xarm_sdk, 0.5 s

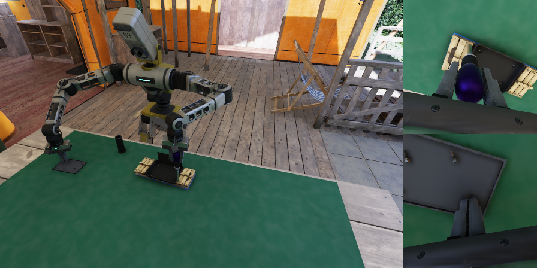R 497 -356 15, 0 0 -100, 55 -83 0, 2. L 457 328 187, 0 0 -100, 15 -99 0, 35. Base. Camera 1111 638 852, -78 -23 -59, -30 95 2
right.set_servo_cartesian([496.9, -356.1, 15.2, 180.0, -0.1, 33.6])
right.set_gripper_position(13)
left.set_servo_cartesian([456.7, 328.5, 187.3, 179.9, -0.1, 8.7])
left.set_gripper_position(267)
base.move(0.0, 0.0, 0.0)

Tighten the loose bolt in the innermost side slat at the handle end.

right.set_servo_cartesian([497.0, -356.0, 15.2, 180.0, -0.1, 33.7])
right.set_gripper_position(0)
left.set_servo_cartesian([456.7, 328.6, 186.6, 179.9, -0.1, 8.7])
left.set_gripper_position(0)
base.move(-0.2, 0.0, 0.0)
